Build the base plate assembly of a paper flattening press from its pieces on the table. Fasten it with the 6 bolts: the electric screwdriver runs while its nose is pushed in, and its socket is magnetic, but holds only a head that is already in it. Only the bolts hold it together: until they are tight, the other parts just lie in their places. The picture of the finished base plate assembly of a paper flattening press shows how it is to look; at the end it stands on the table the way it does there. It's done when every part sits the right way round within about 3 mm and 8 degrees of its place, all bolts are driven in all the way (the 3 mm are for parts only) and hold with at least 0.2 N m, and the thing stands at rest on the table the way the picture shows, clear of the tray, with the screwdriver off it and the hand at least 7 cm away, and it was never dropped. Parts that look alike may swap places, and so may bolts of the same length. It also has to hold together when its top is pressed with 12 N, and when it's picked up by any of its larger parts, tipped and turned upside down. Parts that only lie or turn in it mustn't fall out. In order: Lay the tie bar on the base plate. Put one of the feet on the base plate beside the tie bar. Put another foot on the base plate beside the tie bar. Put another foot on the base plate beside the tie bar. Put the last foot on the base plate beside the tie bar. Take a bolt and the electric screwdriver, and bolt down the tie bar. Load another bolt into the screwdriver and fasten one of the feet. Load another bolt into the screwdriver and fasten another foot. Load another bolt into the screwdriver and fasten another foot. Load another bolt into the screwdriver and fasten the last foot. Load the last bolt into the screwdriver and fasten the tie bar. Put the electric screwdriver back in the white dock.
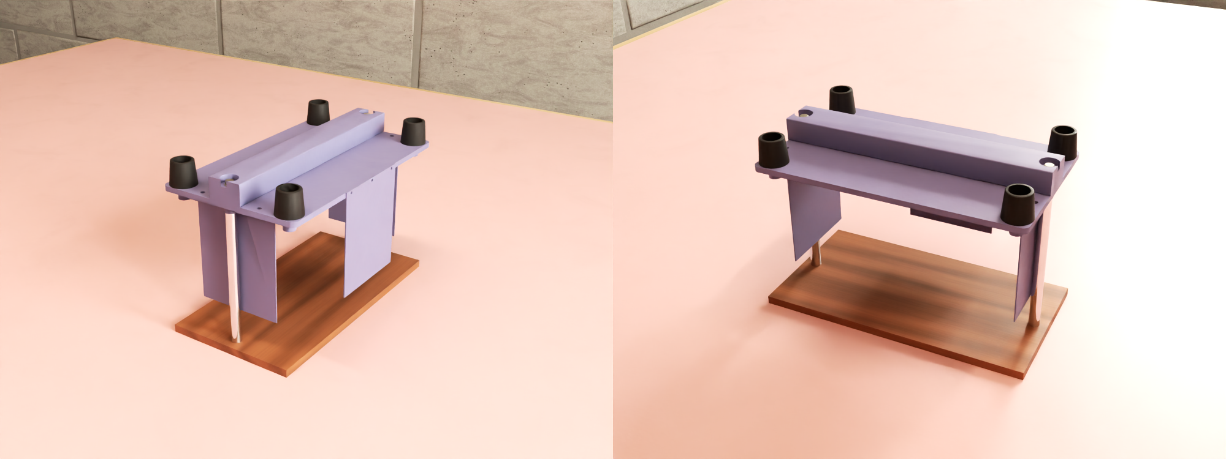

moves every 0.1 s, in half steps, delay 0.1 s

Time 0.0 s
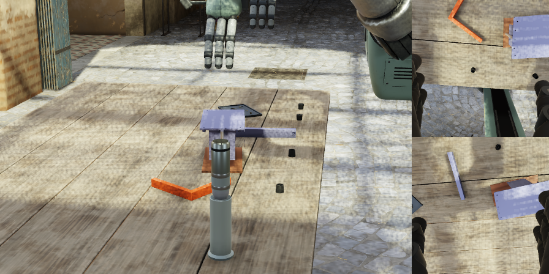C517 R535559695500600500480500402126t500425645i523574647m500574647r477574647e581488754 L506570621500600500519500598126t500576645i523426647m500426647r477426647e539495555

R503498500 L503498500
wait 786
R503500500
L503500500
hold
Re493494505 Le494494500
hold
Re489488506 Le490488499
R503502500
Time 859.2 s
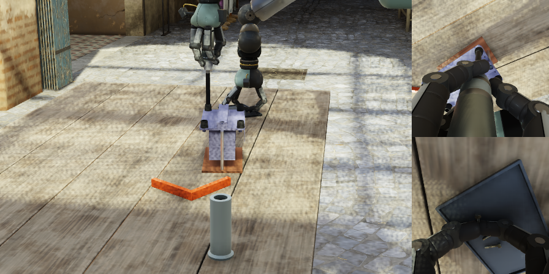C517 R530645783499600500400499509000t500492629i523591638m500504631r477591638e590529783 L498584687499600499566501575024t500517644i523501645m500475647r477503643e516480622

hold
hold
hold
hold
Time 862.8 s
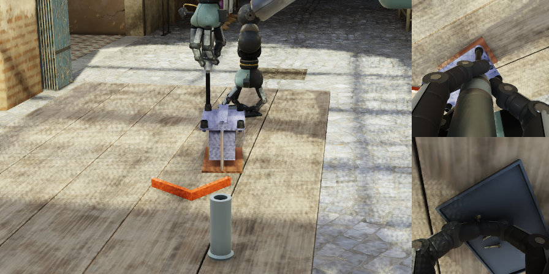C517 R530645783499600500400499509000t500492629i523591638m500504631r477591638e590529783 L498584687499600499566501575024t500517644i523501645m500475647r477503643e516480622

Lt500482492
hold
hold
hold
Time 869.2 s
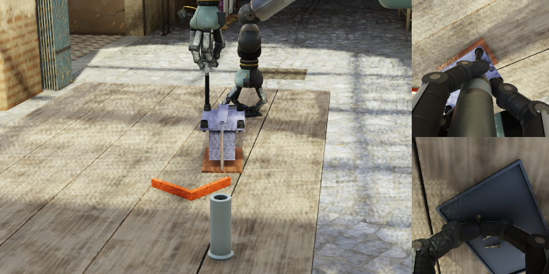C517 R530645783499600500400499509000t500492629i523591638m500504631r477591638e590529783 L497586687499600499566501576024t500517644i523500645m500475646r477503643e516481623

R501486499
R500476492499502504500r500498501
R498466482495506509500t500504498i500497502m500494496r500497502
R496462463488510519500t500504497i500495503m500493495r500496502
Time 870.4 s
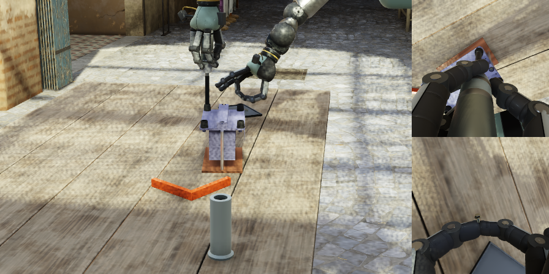C517 R522625748438572469425458551000t500492629i523583643m500504631r477583642e620523790 L497586687499600499565501576024t500517644i523500645m500475646r477503643e516482623

R478470406452518546500r500497502e496562480
R480472410452514543500i500498501
R483474421458510537500
R488480442468508528500
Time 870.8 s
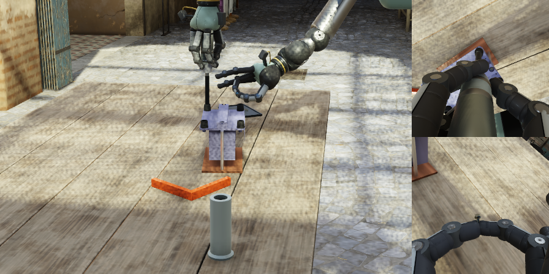C517 R517618728417537459446459573000t500492629i523580644m500504631r477580644e620536785 L497586687499600499565501576024t500517644i523500645m500475646r477503643e516482623

R493486463479506519500r500499500
R498492482490502510500
hold
hold
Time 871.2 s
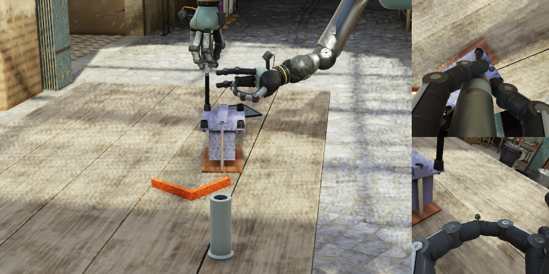C517 R516615722412521458453463580000t500492629i523579644m500504631r477579645e619542782 L497586687499600499566501576024t500517644i523500645m500475646r477503643e516482623

hold
hold
Li500501500
hold
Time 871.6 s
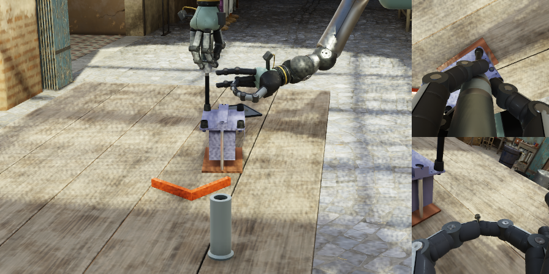C517 R516615722412521458453463580000t500492629i523579644m500504631r477579644e619542782 L497586687499600499566501576024t500517644i523500645m500475646r477503643e516482623

hold
hold
hold
L501506493
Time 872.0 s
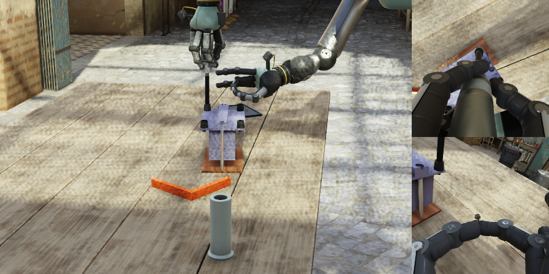C517 R516615722412521458453463580000t500492629i523579644m500504631r477579644e619542782 L497586687499600499566502576024t500517644i523501645m500475646r477503643e516482623

L500502494
L500496494
L500494494
L500492494
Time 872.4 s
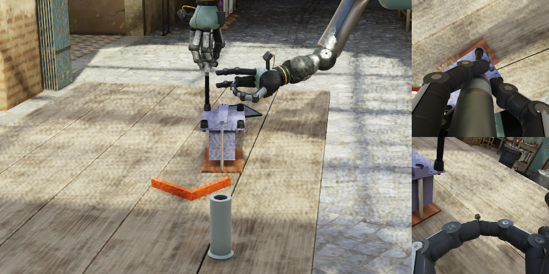C517 R516615722412521458453463580000t500492629i523579644m500504631r477579644e619542782 L497585687499600499566501575024t500517644i523501645m500475646r477503643e516481623

L503490494
L504486496
R503498497 L503480497
L504478498t500482492i500501499m500524491r500501499
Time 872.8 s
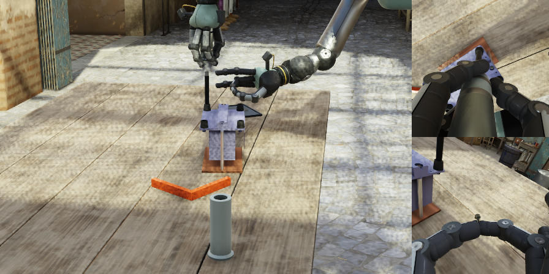C517 R515615722412521458453463580000t500492629i523579644m500504631r477579644e620542782 L497585687499600499566502576024t500518644i523501645m500475647r477503644e516480622

L507478498
L508480500
L510482501r500501500
L510484501
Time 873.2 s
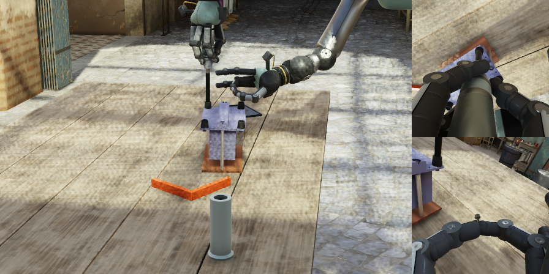C517 R515615722412521458453463580000t500492629i523579644m500504631r477579644e620542782 L498582687499600499565502576024t500517644i523501645m500475647r477503643e517479621

hold
L504488498
hold
hold
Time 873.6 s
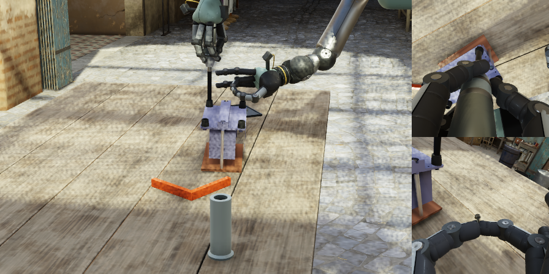C517 R515615722412521458453463580000t500492629i523579644m500504631r477579644e620542782 L499582687499600499566502576024t500517644i523501645m500475647r477503644e517478621

hold
hold
hold
hold
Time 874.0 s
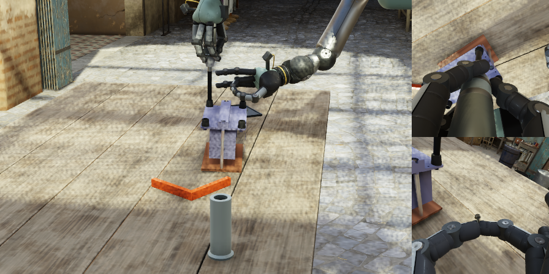C517 R515615722412521458453463580000t500492629i523579644m500504631r477579644e620542782 L499582687499600499566502576024t500517644i523501645m500475647r477503644e517478621

hold
hold
hold
hold
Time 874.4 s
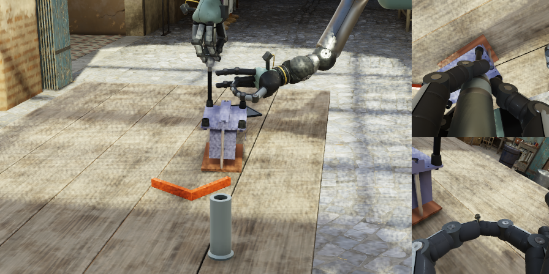C517 R515615722412521458453463580000t500492629i523579644m500504631r477579644e620542782 L499582687499600499566502576024t500517644i523501645m500475647r477503644e517478622

hold
hold
hold
hold
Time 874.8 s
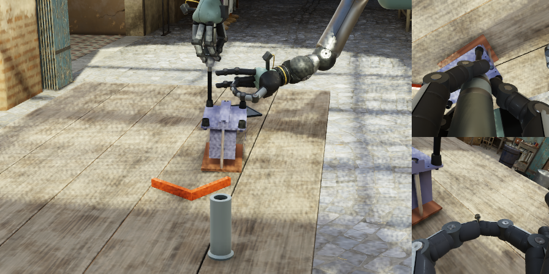C517 R515615722412521458453463580000t500492629i523579644m500504631r477579644e620542782 L499582687499600499566502576024t500517644i523501645m500475647r477503644e517478622

Li500500501r500502499
hold
hold
Li500501499r500501499
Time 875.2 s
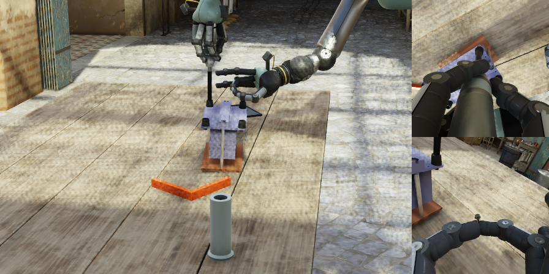C517 R515615722412521458453463580000t500492629i523579644m500504631r477579644e620542782 L499582687499600499566502576024t500517644i523501646m500475647r477503644e517478622

hold
hold
hold
hold
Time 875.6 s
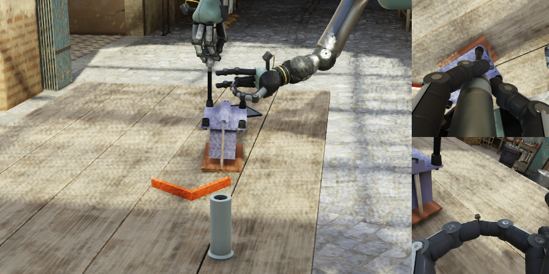C517 R515615722412521458453463580000t500492629i523579644m500504631r477579644e620542782 L499582687499600499566502576024t500517644i523501645m500475647r477503643e517478622

Lr500501500
hold
hold
hold
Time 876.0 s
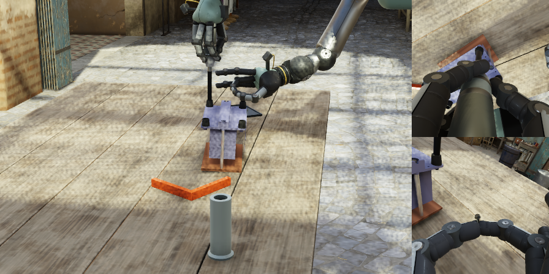C517 R515615722412521458453463580000t500492629i523579644m500504631r477579644e620542782 L499582687499600499566502576024t500517644i523501645m500475647r477503644e517478622

hold
hold
hold
Li500499500
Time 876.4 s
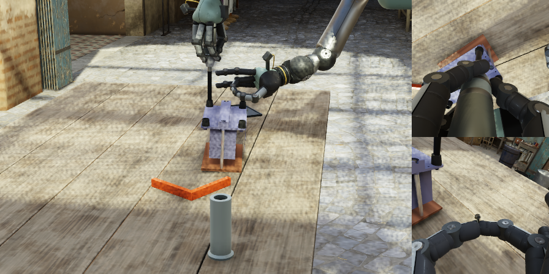C517 R515615722412521458453463580000t500492629i523579644m500504631r477579644e620542782 L499582687499600499566502576024t500517644i523501645m500475647r477503644e517478622

hold
hold
Li500501500
hold
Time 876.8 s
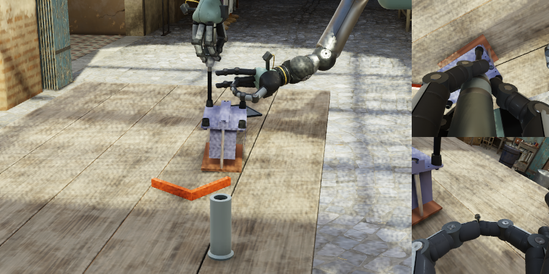C517 R515615722412521458453463580000t500492629i523579644m500504631r477579644e620542782 L499582687499600499566502576024t500517644i523500645m500475647r477503644e517478622

hold
hold
hold
hold
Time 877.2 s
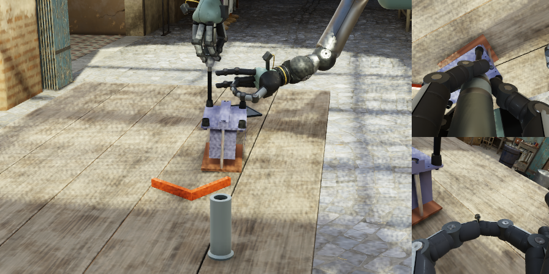C517 R515615722412521458453463580000t500492629i523579644m500504631r477579644e620542782 L499582687499600499566502576024t500517644i523501645m500475647r477503644e517478622

Lr500502499
hold
hold
hold
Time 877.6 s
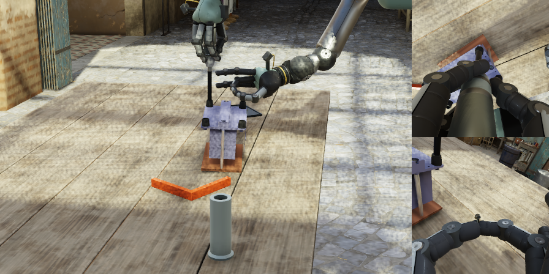C517 R515615722412521458453463580000t500492629i523579644m500504631r477579644e620542782 L499582687499600499566502576024t500517644i523501645m500475647r477503644e517478622

hold
hold
hold
hold
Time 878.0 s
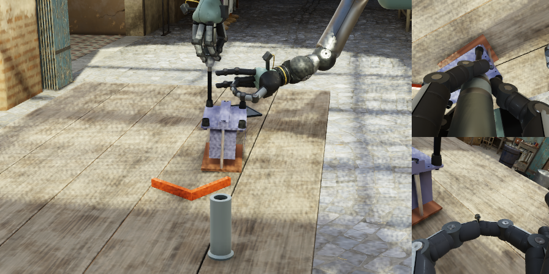C517 R515615722412521458453463580000t500492629i523579644m500504631r477579644e620542782 L499582687499600499566502575024t500517644i523501645m500475647r477503644e517478622

hold
hold
hold
hold
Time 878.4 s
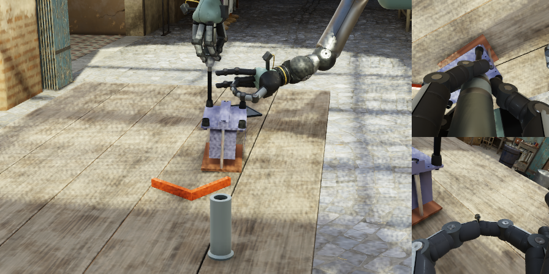C517 R515615722412521458453463580000t500492629i523579644m500504631r477579644e620542782 L499582687499600499566502576024t500517644i523501645m500475647r477503644e517478622

hold
hold
hold
hold
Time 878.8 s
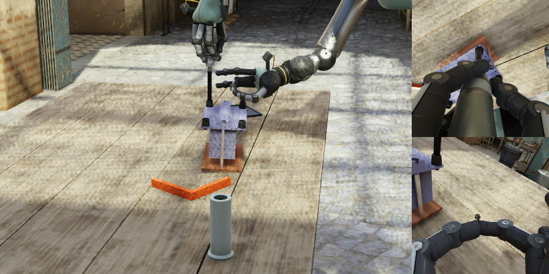C517 R515615722412521458453463580000t500492629i523579644m500504631r477579644e620542782 L499582687499600499566502576024t500517644i523501645m500475647r477504644e517478622

hold
hold
hold
hold
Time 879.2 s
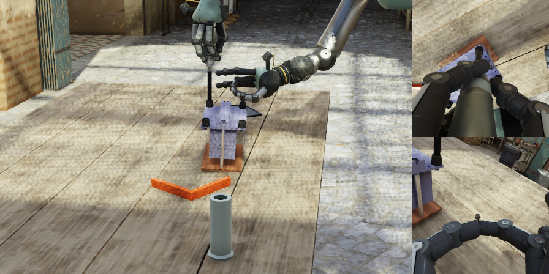C517 R515615722412521458453463580000t500492629i523579644m500504631r477579644e620542782 L499582687499600499566502576024t500517644i523501645m500475647r477504644e517478622

hold
Li500499500
Lt500482493
hold
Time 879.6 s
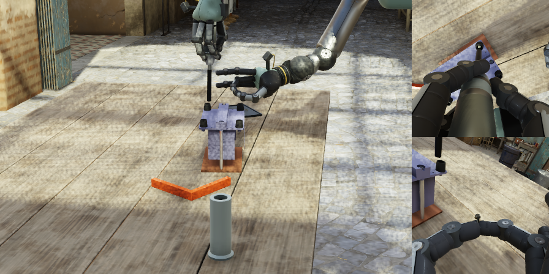C517 R516615722412521458453463580000t500492629i523579644m500504631r477579644e620542782 L499581687498600499566502575024t500517644i523501645m500475647r477504644e517478622

hold
hold
L503496497m500525491
hold
hold
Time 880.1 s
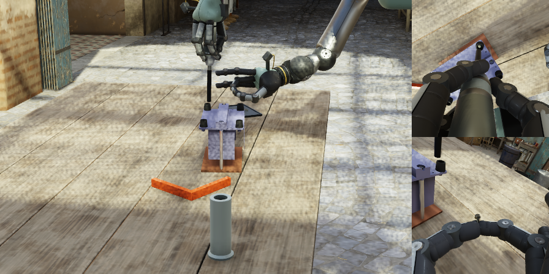C517 R515615722412521458453463580000t500492629i523579644m500504631r477579644e619542782 L499581687499600499566502575024t500517644i523500645m500475647r477504644e517478622

hold
hold
hold
hold
hold
hold
hold
hold
hold
hold
hold
hold
hold
hold
hold
hold
hold
hold
hold
hold
hold
Lt500482492
hold
hold
hold
hold
hold
hold
hold
hold
hold
hold
hold
hold
hold
Li500499501
hold
hold
hold
hold
Li500501500
Lr500501499
hold
Li500499500
hold
hold
hold
hold
hold
hold
hold
hold
hold
hold
Lr500501500
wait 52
Lr500502499
hold
hold
hold
Lr500501499
hold
hold
hold
hold
hold
hold
hold
hold
hold
hold
Li500501500
hold
hold
Li500499500
hold
hold
hold
Lr500501500
hold
hold
hold
hold
hold
hold
hold
hold
hold
Lr500501499
hold
hold
hold
hold
hold
hold
hold
hold
hold
hold
hold
hold
hold
hold
hold
hold
hold
hold
hold
hold
hold
hold
hold
hold
hold
hold
hold
hold
hold
hold
hold
hold
hold
hold
hold
hold
hold
hold
hold
hold
hold
hold
hold
hold
hold
hold
hold
Lr500500501
hold
hold
Lr500501499
hold
hold
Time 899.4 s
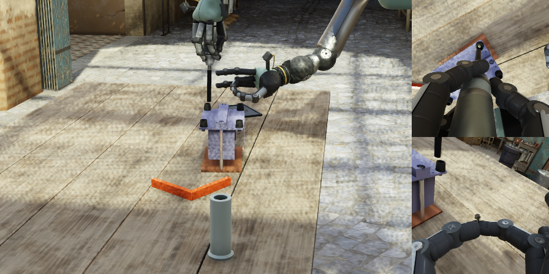C517 R515615722412521458453463580000t500492629i523579644m500504631r477579644e619542782 L499581687499600499566502575024t500517644i523500645m500475647r477503644e517478622

hold
hold
hold
hold
hold
hold
hold
hold
hold
hold
hold
hold
hold
hold
hold
hold
hold
hold
hold
hold
hold
hold
hold
hold
hold
hold
hold
hold
hold
hold
hold
hold
hold
hold
hold
hold
hold
hold
hold
hold
hold
hold
hold
hold
hold
hold
hold
hold
hold
hold
hold
hold
hold
hold
hold
hold
hold
hold
hold
hold
hold
hold
hold
hold
hold
hold
hold
hold
hold
hold
hold
hold
hold
hold
hold
hold
hold
hold
hold
hold
hold
hold
hold
hold
hold
hold
Li500499501
hold
hold
hold
hold
hold
hold
hold
hold
hold
Li500500499
hold
hold
Li500499501
hold
hold
hold
hold
hold
hold
hold
hold
hold
hold
hold
hold
hold
hold
hold
hold
hold
hold
hold
hold
Li500501500
hold
hold
Li500499500
hold
hold
hold
hold
hold
hold
hold
hold
hold
hold
hold
hold
hold
hold
hold
hold
hold
hold
hold
hold
hold
hold
hold
hold
hold
hold
hold
hold
hold
hold
hold
hold
hold
hold
hold
hold
hold
hold
hold
hold
hold
hold
hold
hold
hold
hold
hold
hold
hold
hold
hold
hold
hold
hold
hold
hold
hold
hold
hold
hold
hold
hold
hold
hold
hold
hold
hold
hold
hold
hold
hold
hold
hold
hold
hold
Li500501500
hold
hold
Li500499500
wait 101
Li500499501
hold
hold
hold
hold
hold
hold
hold
hold
Li500500499
hold
hold
Li500499501
hold
hold
hold
hold
hold
R501498499499500501500
R501498499499498504500 L503492497501500499500
R501498499495496509500 L503488497506500497500
R501498499489494517500 L500486503514500491500
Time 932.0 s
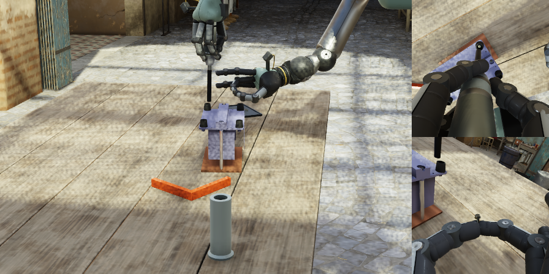C517 R515615722412519457453463580000t500492629i523579644m500504631r477579644e619543781 L499580687499600499566501575024t500517644i523500646m500475647r477503644e516478620

R501500499485490525500 L500488508523500484500
R500502500483486528500 L502492515534500475500
R499500499483488528500 L501498520543500469500
R503502497487492520500 L501502523547500467500
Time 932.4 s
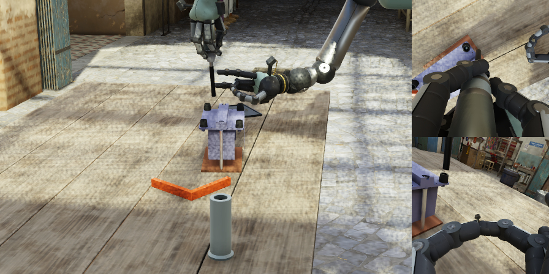C517 R515615722414498448453464580000t500492629i523579644m500504631r477579644e618554774 L499579691514597519564476573024t500517644i523500646m500475647r477503644e511484607

R503500497493496513500 L504502523547502467500
R501498499497498506500 L502502521546502469500
L501502520540500472500
L501502514528500482500i500501500
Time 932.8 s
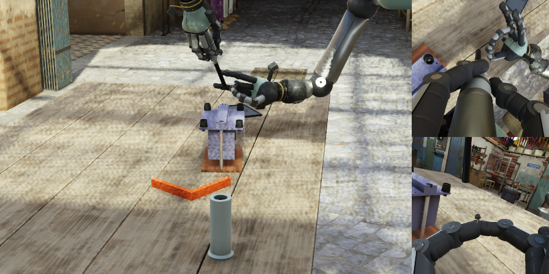C517 R515615722417488446453464581000t500492629i523579644m500504631r477579644e617557771 L500580697535580549554440559024t500517644i523500646m500475647r477503644e509498595

L503500508518500489500
R504498498
hold
hold
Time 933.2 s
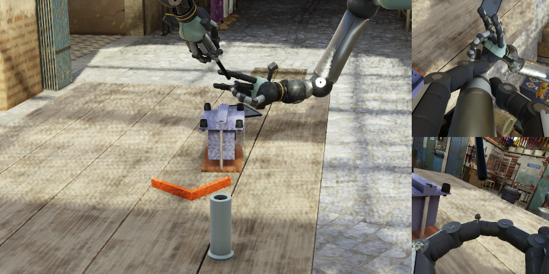C517 R516615722417488446453464581000t500492629i523579644m500504631r477579644e617557771 L500580699541571557550430551024t500517644i523500646m500475647r477503644e508502594

L503496497
hold
hold
hold
hold
hold
hold
hold
hold
hold
hold
hold
hold
hold
hold
hold
hold
hold
hold
hold
hold
Li500501499
hold
hold
hold
hold
hold
hold
hold
hold
hold
hold
Li500499500
hold
Li500501500
Li500501500
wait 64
R500496497503500497500 L507496498496496502500
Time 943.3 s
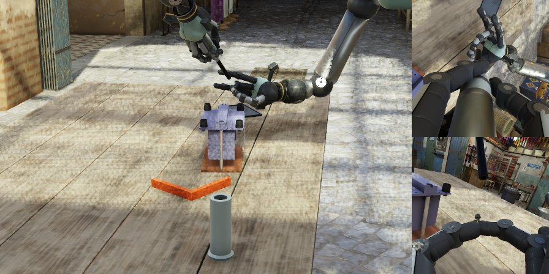C517 R516615722417488446453464581000t500492629i523579644m500504631r477579644e617557771 L500580699541571557550430552024t500517644i523501645m500475647r477503644e508502594

R501496499504502496500 L516494501492490503500
R501494499508506488500 L530492506486480506500
R503494497513510480500e499454537 L546490512479470511500
R503492497516512474500 L560488518472458515500
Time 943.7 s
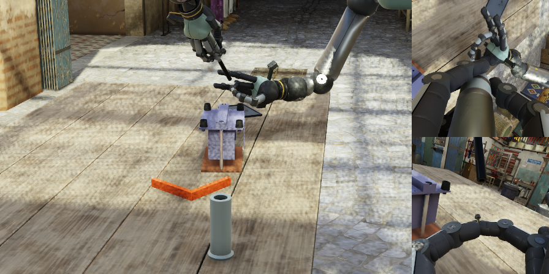C517 R515615722414496448453464581000t500492629i523579644m500504631r477579644e618551776 L504580700532577555545436563024t500517644i523501645m500475647r477503644e508501592

R503494497519512471500 L569488520468450517500
R503496497516510474500 L563490520472452518500
R503496497509506484500 L547492517481462515500
R503498497507504493500 L527498509489476509500
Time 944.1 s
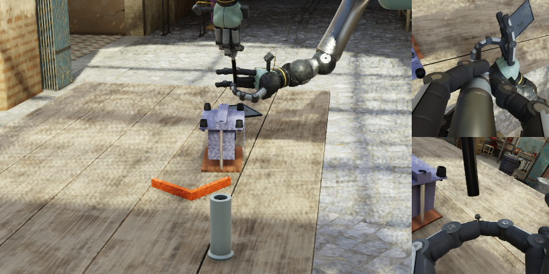C517 R516614722412518456453464580000t500492629i523579644m500504631r477579644e619542782 L516578705505590544527456586024t500517644i523501645m500475647r477503644e509495602

L513502504494488503500
L506504500
hold
hold
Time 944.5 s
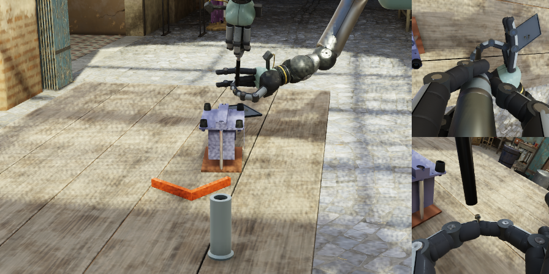C517 R515615722412521458453463580000t500492629i523579644m500504631r477579644e619542782 L519579706499591541520460590024t500517644i523501645m500475647r477503644e510495605

hold
hold
L503496497
hold
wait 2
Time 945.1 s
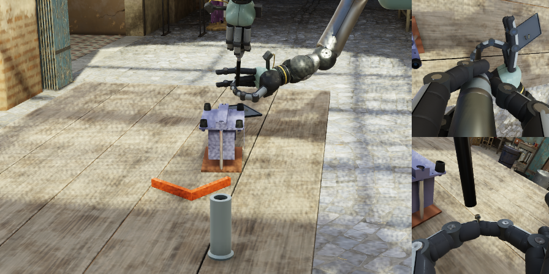C517 R516614722412521458453463580000t500492629i523579644m500504631r477579644e619542782 L519579706499591541520460589024t500517644i523501645m500475647r477503644e510495605

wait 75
R503496497
R507494495499498499500
R510490493
R508486491500498500500
R508484491
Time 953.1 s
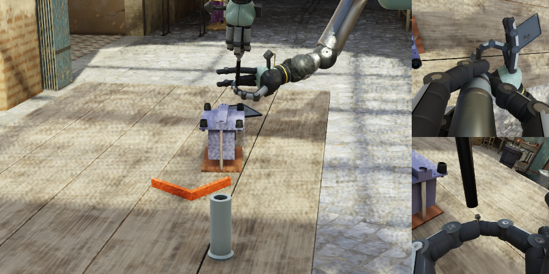C517 R517613721412521457452464580000t500492629i523579644m500504631r477579644e620540783 L519579706499591541520460589024t500517644i523501645m500475647r477503644e510495605

R505486494
hold
R501496496
hold
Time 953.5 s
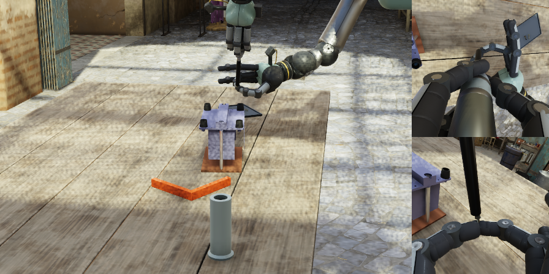C517 R517611721412521457452463580000t500492629i523579644m500504631r477579644e620539784 L519579706499591541520460589024t500517644i523501645m500475647r477503644e510495605

hold
hold
hold
hold
hold
hold
hold
hold
hold
hold
hold
hold
hold
hold
hold
hold
hold
hold
hold
hold
hold
hold
hold
hold
hold
hold
hold
hold
hold
hold
hold
hold
hold
hold
hold
hold
hold
R503498497
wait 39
R501498496
hold
hold
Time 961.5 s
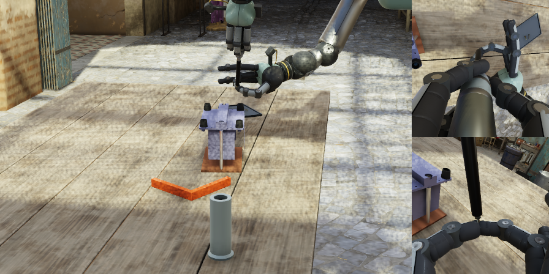C517 R517611720412521457452463580000t500492629i523579644m500504631r477579644e620539784 L519579706499591541520460589024t500517644i523501645m500475647r477503644e510495605

hold
R501496499500498500500
R499494499
R499496499501498499500
R498498496
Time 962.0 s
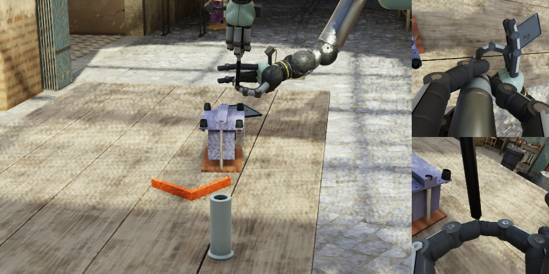C517 R517611720413522456450464579000t500492629i523579644m500504631r477579644e620539784 L519579706499591541520460589024t500517644i523501645m500475647r477503644e510495605

R500498494500498500500t500503498i500503499m500495497r500503499
R503498494500498500500i500506497r500507497
Ri500507496r500508496
R506498497i500507496r500506496
